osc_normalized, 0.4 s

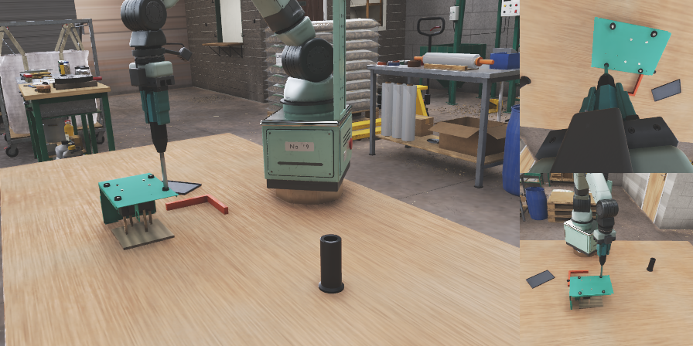R 262 367 291, -1 -1 -100, 91 -42 -1, 34. Camera -294 1335 479, 30 -91 -29, -95 -30 -5

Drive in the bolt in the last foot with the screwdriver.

[0.001, 0.001, -0.010, 0.000, 0.000, 0.000, 0.50]
